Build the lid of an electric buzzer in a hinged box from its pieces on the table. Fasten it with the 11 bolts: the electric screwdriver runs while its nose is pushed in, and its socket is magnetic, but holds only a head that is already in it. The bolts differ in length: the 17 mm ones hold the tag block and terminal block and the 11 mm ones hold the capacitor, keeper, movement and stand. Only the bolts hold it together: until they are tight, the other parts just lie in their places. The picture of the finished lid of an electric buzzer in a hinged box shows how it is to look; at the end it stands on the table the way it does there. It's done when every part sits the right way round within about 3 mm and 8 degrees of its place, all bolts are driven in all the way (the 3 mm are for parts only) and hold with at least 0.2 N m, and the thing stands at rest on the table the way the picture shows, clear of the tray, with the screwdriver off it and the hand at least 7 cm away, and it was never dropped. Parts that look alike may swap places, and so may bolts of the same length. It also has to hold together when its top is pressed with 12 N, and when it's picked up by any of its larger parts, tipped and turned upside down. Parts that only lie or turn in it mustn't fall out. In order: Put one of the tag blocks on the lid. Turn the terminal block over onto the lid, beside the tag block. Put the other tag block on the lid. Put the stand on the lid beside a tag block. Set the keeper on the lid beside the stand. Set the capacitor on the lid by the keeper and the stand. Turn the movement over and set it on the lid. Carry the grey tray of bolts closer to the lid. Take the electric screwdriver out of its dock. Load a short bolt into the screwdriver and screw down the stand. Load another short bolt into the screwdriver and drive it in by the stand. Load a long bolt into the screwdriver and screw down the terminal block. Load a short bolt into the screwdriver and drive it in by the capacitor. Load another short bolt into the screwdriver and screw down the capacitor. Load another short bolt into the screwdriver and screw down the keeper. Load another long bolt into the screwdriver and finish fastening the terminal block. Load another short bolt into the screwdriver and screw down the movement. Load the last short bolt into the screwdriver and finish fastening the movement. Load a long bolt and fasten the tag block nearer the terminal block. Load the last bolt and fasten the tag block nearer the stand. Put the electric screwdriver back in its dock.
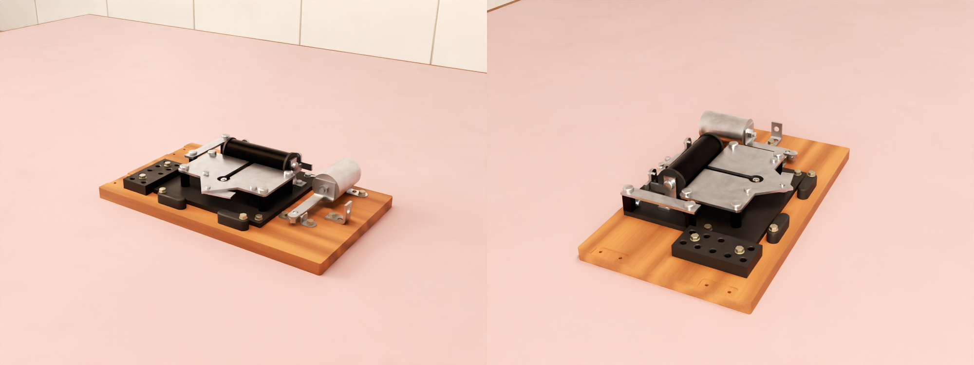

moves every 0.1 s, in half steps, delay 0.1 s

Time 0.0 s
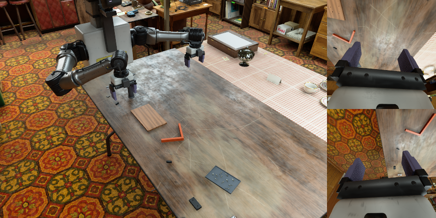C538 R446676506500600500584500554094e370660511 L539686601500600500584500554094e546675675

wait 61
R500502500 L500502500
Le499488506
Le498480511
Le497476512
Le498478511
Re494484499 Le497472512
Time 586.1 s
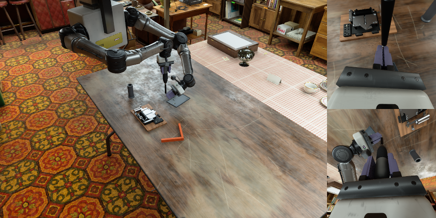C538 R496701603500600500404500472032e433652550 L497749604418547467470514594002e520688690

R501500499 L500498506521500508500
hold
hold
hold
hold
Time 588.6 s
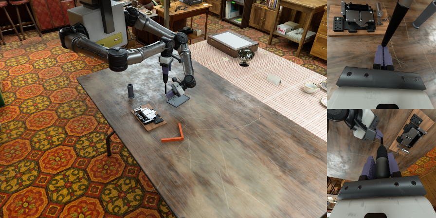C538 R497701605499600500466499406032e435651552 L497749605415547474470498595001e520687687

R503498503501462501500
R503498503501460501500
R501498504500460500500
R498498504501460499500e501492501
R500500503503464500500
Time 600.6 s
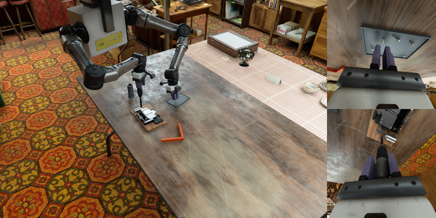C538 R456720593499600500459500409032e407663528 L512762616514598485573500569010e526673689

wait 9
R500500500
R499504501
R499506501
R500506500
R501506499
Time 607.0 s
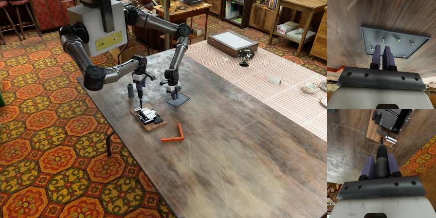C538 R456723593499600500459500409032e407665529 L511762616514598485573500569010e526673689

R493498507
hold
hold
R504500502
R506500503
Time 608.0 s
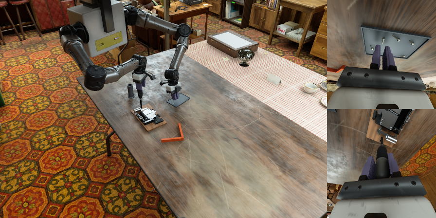C538 R456723594499600499459499409032e407665529 L512762616514598485573500569010e526673689

hold
R501500501
R503500503
hold
hold
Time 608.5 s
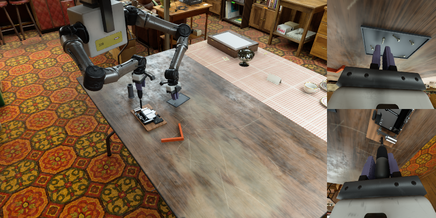C538 R456723593499600500459500409032e407665529 L512762616514598485573500569010e526673689

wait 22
R499502501
R499510501
R500520500
R500520500
hold
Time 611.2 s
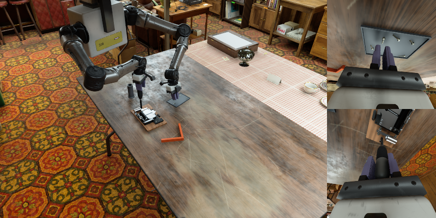C538 R456724593499600500459499409032e407665529 L512762616514598485573500569010e526672689

hold
hold
hold
L499504501
R499514501 L500514500
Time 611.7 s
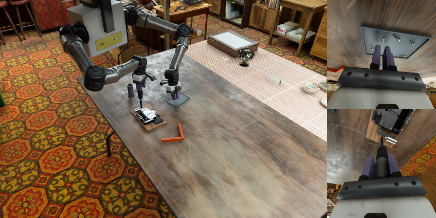C538 R456724593499600500460499409032e407665529 L512762616514598485573500568010e526673689

L500522500
R499512501 L499522501
L499516501
L499510501
hold
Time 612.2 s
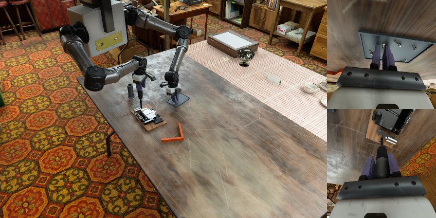C538 R456724593499600500460499409032e407666529 L512766616514598485573500568010e525675688

L499504501500500500491
hold
hold
hold
R499512501
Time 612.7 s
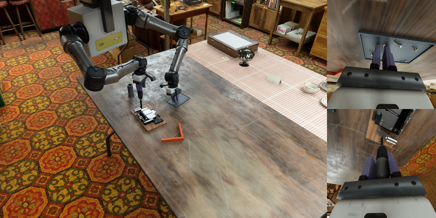C538 R456724593499600500460499409032e407666529 L511767616514598485573500568006e525675688

hold
hold
hold
hold
hold
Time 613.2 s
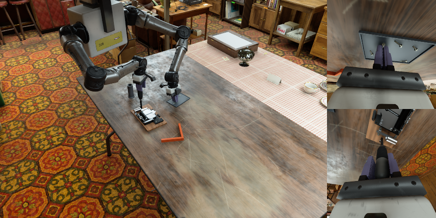C538 R456725593499600500460499409032e407666529 L511767616514598485573500568002e525675688

R499512501
hold
hold
L500488503
L500466503
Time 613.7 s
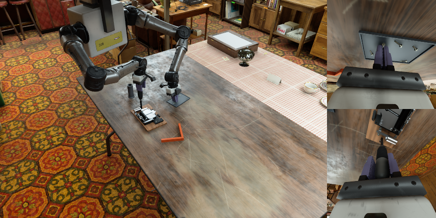C538 R456725593499600500460499409032e407666529 L511767616514598485573500568002e525675688

L499448499497494508500
L493442493492488521500
R499512501 L486456488489480535500e508476523
L483476485489476544500
L482490484489474549500
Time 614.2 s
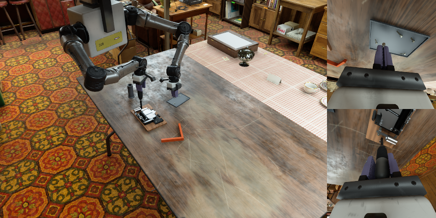C538 R456725594499600499460499409032e407666529 L510755614502598481566513574002e527670693

L478494485490474551500
L479494484493474551500
L481492485497474552500
L481492485498476554500
L481492485501476554500
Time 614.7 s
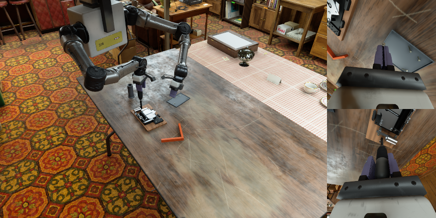C538 R456725593499600499460499409032e407666529 L505753610465589471534541584002e525673696

L481490485505478555500
L481490485508480555500
L481490485508484555500
L481488485510486554500
L482488487512488554500
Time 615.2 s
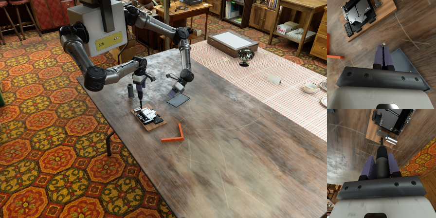C538 R456725593499600499460499409032e407666529 L501751606432565465495544590002e521683695

L485488487515490554500e483530470
L486490488513492549500
L489492491509496536500
L492496497506498521500
hold
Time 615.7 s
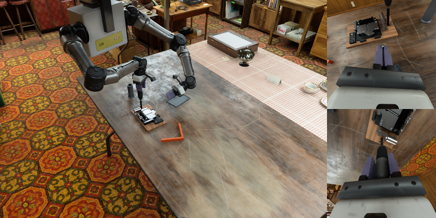C538 R456725593499600499460499409032e407666529 L497748603413534464472527592002e517691688

hold
hold
hold
hold
hold
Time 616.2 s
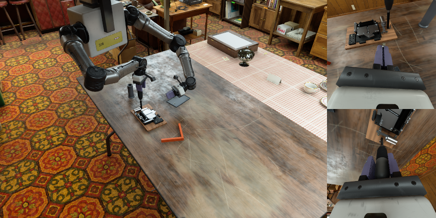C538 R456725593499600499460499409032e407666529 L497747603412532464471525592002e517691688

hold
hold
hold
hold
R499508501
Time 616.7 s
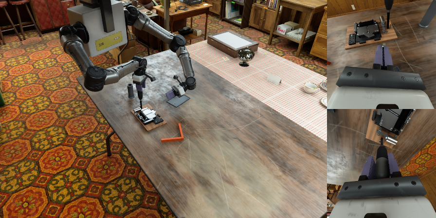C538 R456725593499600499460499409032e407666529 L497747603412532464471525592002e517691688

R499502501503494500500
R500492503503492500500
R500482503
R500480503
R500482503
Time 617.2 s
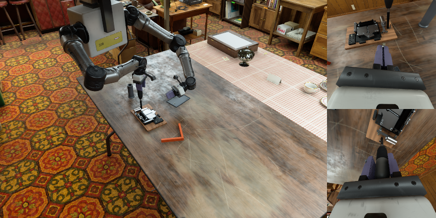C538 R456724594499600499463499407032e407665529 L497748603412532464471525592002e517692688

hold
hold
hold
hold
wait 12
R500478500
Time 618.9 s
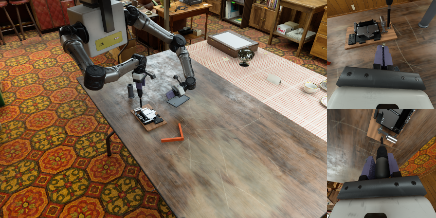C538 R456722594499600501463500407032e407664529 L497747603412532464471525592002e517691688

R500450500
R500424497
R501412499
R503406500
R508406500500504500500
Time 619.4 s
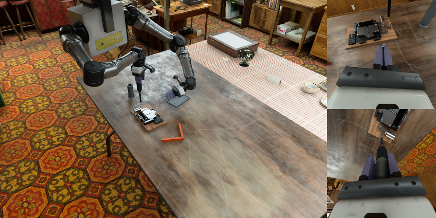C538 R456708594499600501463500407032e408656527 L497747603412532464471525592002e517691688

R531430507500524500500
R559460513500546500500
R577486521500558500500
R583494518499562499500
R582498517499562499500
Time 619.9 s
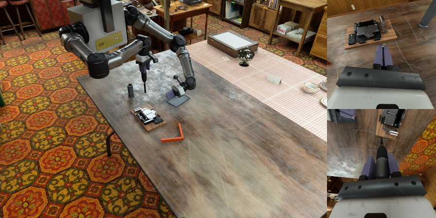C538 R466693596499600501439500421032e415648532 L497748603412532464471524592002e517691688

R582498517500562500500
R582500517500562500500
R582500517500562500500
R569504515499552499500
R553508513499540499500
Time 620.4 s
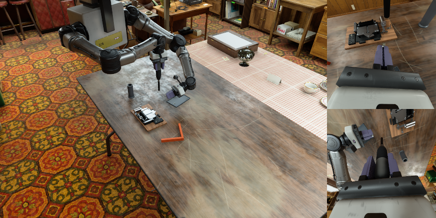C538 R488693601499600501406500466032e428649544 L497748603412532464471525592002e517691688

R534514507500526500500e518502522
R517518503501512499500
R504514499
R500504500
hold
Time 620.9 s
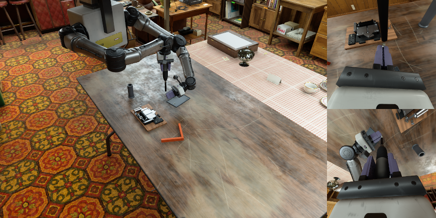C538 R496697602500600501401500485032e433650549 L496747603412532464471525592002e517692688

hold
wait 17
R500502497
R502508496
R502510496
R500510497
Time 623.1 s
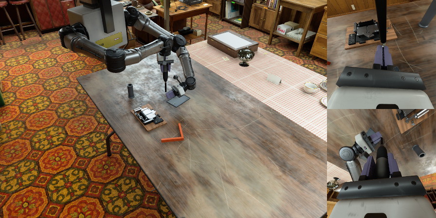C538 R496698602500600501401500485032e432651549 L497748603412532464471525592002e517692688

R499508499
R499506501
R500502503
R498502504
R498500504
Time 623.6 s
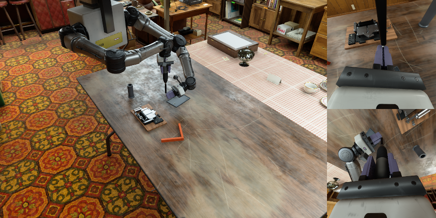C538 R496700602500600501401501485032e432652549 L497748603412532464471525592002e517692688

R497500506 L500498500501500501500
L500498503513500505500
R499500501 L498500504525500509500
L498498504531500509500e496504490
R501498499 L500498506531500509500
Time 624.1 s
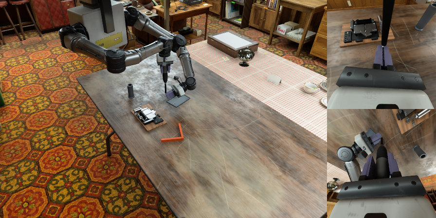C538 R495700602501600500401501485032e432652549 L496748604411532468470512595002e517691687

L498500504521500508500
R500500500
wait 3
R500498500
hold
hold
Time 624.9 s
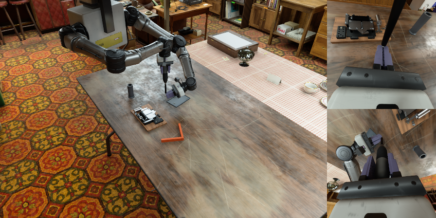C538 R495700602501600500401501485032e432652549 L496748604410532472470500595002e517692686

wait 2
R503498503501488501500
R506498503501472501500
R506500503501462501500
R504498502500460500500
R504498502501460499500
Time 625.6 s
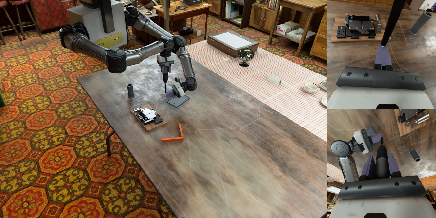C538 R496700603499600501405499469032e433652550 L496748604410532472470500595000e517692686

R504498502501460499500
R504500502501460499500
R504498502501462499500
R503498500501480499500
R501498499501502499500
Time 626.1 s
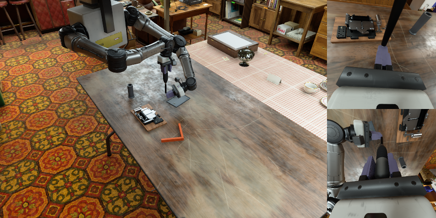C538 R497700603499600501422500437032e434652551 L496748604410532472470500595000e517692686

R501500499500510500500
hold
hold
hold
hold
hold
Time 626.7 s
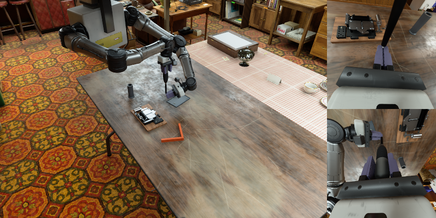C538 R497700603499600501421500439032e434652551 L496748604410532472470499595001e517692686

hold
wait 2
L500500500500500500514
R500498500 L500500500500500500510
hold
hold
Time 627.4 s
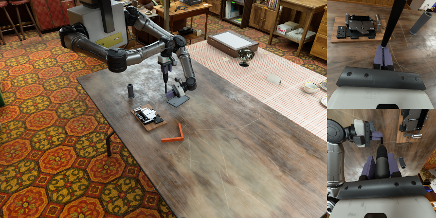C538 R497700603499600501421500439032e434652551 L496748604410532472470500595007e517692686

hold
hold
hold
hold
hold
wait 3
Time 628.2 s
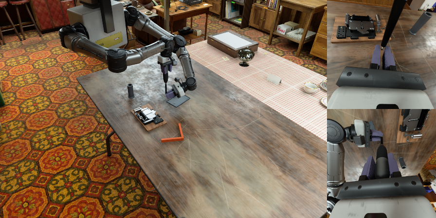C538 R497700603499600501421500439032e434652551 L496748604410532472470500595010e517692686

hold
hold
hold
hold
hold
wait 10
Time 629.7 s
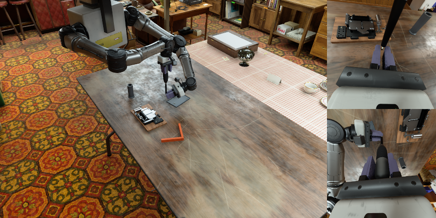C538 R497700603499600501421500439032e434652551 L496748604410532472470500595010e517692686

hold
hold
hold
hold
hold
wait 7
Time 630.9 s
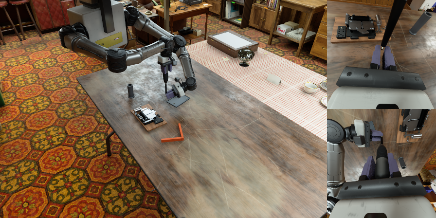C538 R497700603499600501421500439032e434652551 L496748604410532472470500595010e517692686

hold
hold
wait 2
R500496500 L504498502
R499478496 L521492508499500499500
R498462486 L536486512494502497500
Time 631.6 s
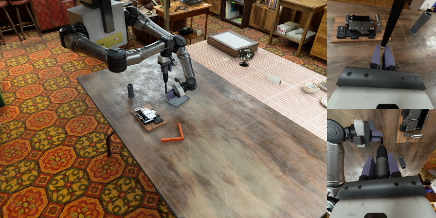C538 R497700603499600501421500439032e434652551 L496748605410532472470500595010e517692686

R493476454e480480470 L535490511479510487500
R486506420 L518498508464520476500e506492503
R478524400 L504504504457526472500
R479526396 L503502503453528470500
R479534396 L501508504453530470500
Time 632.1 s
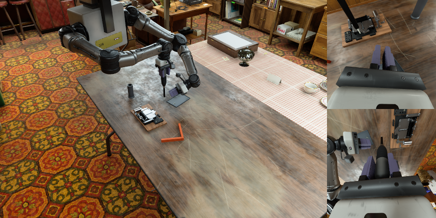C538 R494699586500600501421500439032e427649542 L503746607412541475487529595010e518690687

R479530399 L501506504454532472500
R482536407 L503504503456534473500
R484544422 L500504503456536473500e506492500
R489550453 L501504504456536473500
R495548480 L503504503457536475500
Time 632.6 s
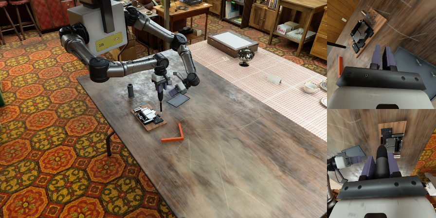C538 R489709563499600501421500439032e414654531 L502747608417553482525564573010e518689688

R500538497 L501504504460538475500
R500526500 L500504503460540475500
R501512499 L503504503458542476500
L503506503461544479500
L503506503463546478500
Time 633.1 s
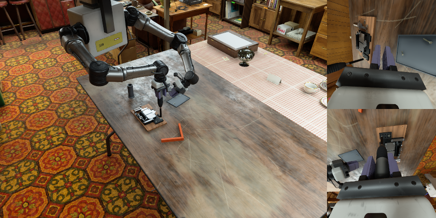C538 R489717562499600501421500439032e413660531 L503748609425565488559575530010e519689689

L501502501464546479500
L500502503464546482500e506490497
L501504504464548482500
L503504503467550482500
L503504503467550482500
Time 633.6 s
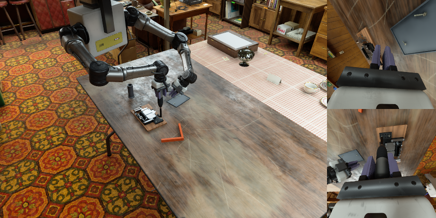C538 R489717562499600501421500439032e413660531 L503749610434575495574564477010e520687688

L501502501468552483500
L503504503471552484500
L503504503472552485500
L501504504472554485500
L503504503474556486500
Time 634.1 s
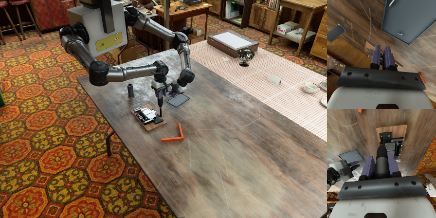C538 R489717562499600501421500439032e413660531 L503750611445583502559541430010e520687687

L503504503475556488500e505488490
L503502503476558489500
L504502504479558489500
L503504503480558491500
L501502501480558491500
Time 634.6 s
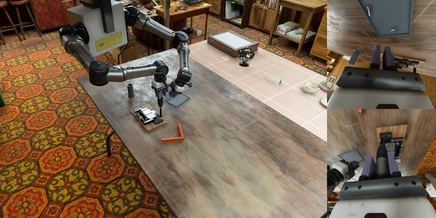C538 R489717562499600501421500439032e413659531 L504751612457590510517519403010e521685685

L503502503482560492500
L504502504485560492500
L503502503486560494500
L503502503487560495500
L503506503490560495500e505488487
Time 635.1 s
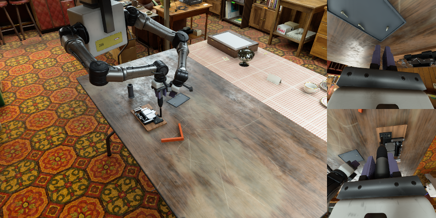C538 R489717562499600501421500439032e413659531 L505752613469594516464504407010e521684683

L503510503490558495500
L501526501493544498500
L500544503496528498500
L499544501499512499500
L500530500
